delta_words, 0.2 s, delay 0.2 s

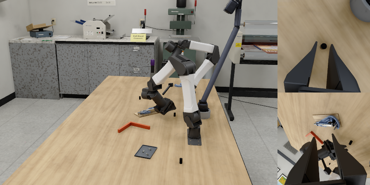R 161 479 1967, -47 78 -41, 76 59 26, 30. L 214 633 1719, 53 76 37, 60 -2 -80, 24. Camera 693, 0 30 95, 100 0 0

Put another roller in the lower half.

R right 0 L down 6 tipaway 0
